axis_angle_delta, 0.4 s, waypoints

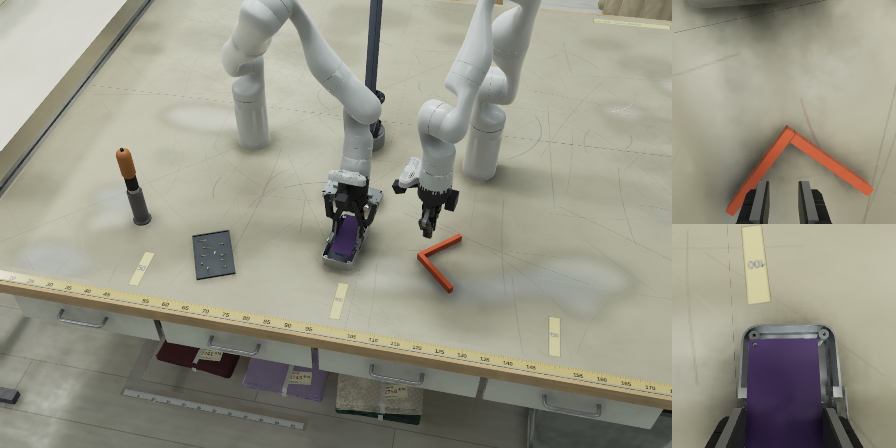R 418 25 65, 43 -2 -90, -13 -99 -4, 51. L 432 225 131, 0 0 -100, -98 20 0, 20. Camera 1592 259 1328, -68 -15 -72, -21 98 -1

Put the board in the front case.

right position: 0.1 -0.1 -1.0; gripper: 4.1
